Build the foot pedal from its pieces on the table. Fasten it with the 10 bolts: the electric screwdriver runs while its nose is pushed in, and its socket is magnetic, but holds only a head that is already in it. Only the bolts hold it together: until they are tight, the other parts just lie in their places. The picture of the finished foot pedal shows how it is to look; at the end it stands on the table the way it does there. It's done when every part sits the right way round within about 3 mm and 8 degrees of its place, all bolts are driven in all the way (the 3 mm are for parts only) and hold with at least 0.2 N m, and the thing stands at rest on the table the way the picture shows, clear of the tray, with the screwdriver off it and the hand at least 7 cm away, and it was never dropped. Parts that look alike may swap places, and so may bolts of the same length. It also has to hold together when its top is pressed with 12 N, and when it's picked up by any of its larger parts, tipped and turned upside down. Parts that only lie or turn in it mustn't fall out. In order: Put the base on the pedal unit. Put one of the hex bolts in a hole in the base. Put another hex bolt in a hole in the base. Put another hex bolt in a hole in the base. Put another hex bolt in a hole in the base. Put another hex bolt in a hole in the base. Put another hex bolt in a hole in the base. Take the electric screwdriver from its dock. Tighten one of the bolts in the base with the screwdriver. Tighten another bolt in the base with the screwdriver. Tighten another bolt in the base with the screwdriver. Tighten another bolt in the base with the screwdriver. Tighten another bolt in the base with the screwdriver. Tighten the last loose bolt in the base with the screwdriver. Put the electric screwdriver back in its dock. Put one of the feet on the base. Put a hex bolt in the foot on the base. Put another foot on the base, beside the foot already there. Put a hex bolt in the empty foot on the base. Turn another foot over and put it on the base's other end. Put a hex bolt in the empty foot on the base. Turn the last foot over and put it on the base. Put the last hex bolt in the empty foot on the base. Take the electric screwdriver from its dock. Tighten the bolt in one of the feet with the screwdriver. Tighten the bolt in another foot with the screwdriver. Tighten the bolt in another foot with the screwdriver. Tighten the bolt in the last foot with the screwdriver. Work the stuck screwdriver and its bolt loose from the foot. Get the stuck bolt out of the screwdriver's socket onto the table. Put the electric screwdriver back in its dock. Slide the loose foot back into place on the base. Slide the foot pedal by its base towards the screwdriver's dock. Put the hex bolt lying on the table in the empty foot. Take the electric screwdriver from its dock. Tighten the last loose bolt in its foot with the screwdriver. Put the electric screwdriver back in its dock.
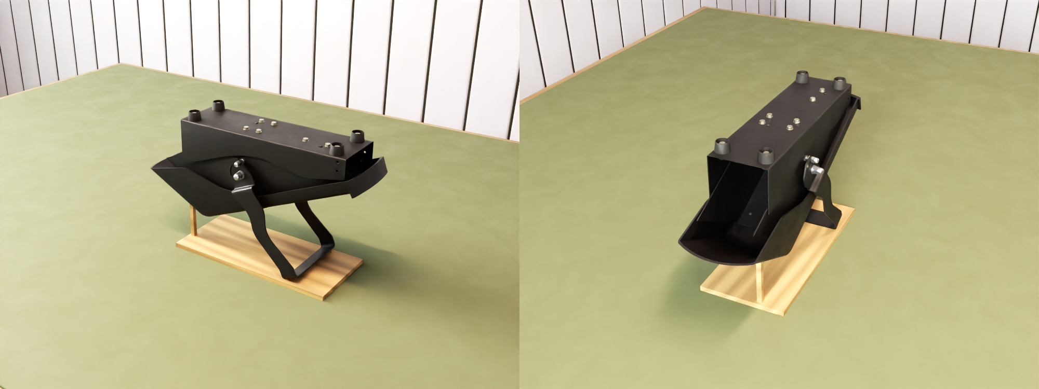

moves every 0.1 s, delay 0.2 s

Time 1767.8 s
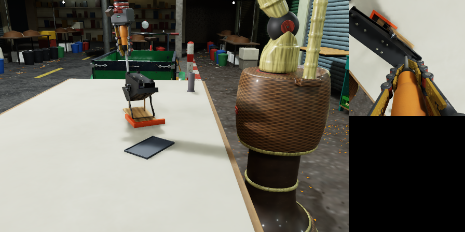C518 R448532572507600502411506546025e541423571

hold
hold
hold
hold
